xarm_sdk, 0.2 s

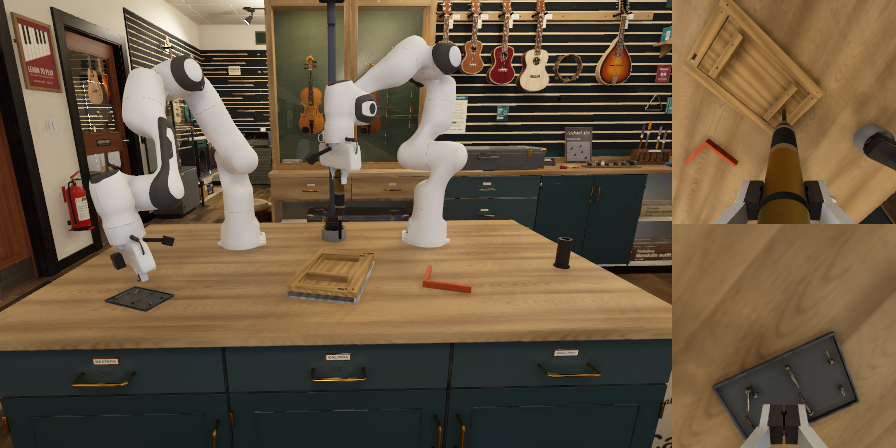R 505 -528 61, -6 17 -98, 74 67 7, 2. L 308 15 290, 0 0 -100, -89 -45 0, 31. Camera 1476 -19 463, -97 2 -26, 2 100 -1
right.set_servo_cartesian([504.9, -528.4, 60.5, 176.2, -9.5, 133.2])
right.set_gripper_position(18)
left.set_servo_cartesian([308.3, 14.7, 290.1, -179.9, -0.1, -63.0])
left.set_gripper_position(330)

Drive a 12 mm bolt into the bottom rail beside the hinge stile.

right.set_servo_cartesian([494.4, -499.1, 76.1, 179.6, -18.3, 111.3])
right.set_gripper_position(1)
left.set_servo_cartesian([323.3, -32.4, 307.1, -180.3, -0.4, -64.0])
left.set_gripper_position(0)
